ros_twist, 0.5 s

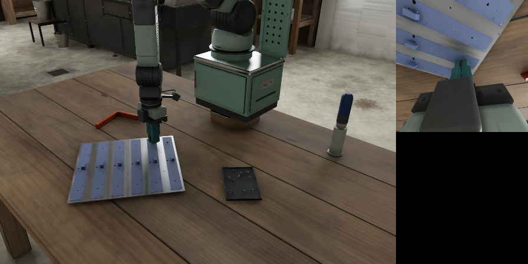R 353 -59 28, 0 0 -100, -4 -100 0, 6. Camera 975 748 609, -63 -61 -48, -70 72 0

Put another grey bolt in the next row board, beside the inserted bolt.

twist: {linear: {x: -0.001, y: 0.001, z: -0.007}, angular: {x: 0.00, y: 0.00, z: 0.00}}
gripper: {position: 0.000}
